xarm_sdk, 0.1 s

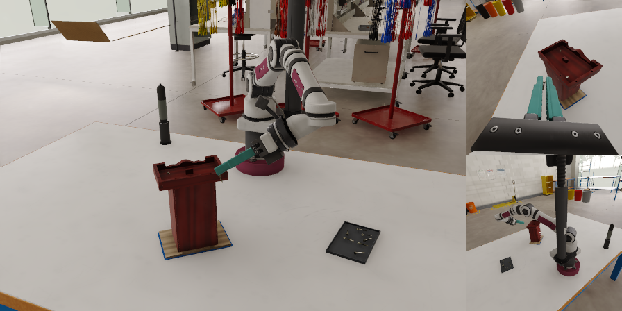R 512 98 237, 26 -80 -53, -96 -14 -26, 6. Camera 1274 463 649, -83 -37 -41, -40 92 -2
arm.set_servo_cartesian([511.5, 97.6, 237.3, -153.8, -53.5, -103.3])
arm.set_gripper_position(64)

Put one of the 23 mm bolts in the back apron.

arm.set_servo_cartesian([527.5, 51.3, 255.2, -153.2, -66.3, -103.3])
arm.set_gripper_position(5)
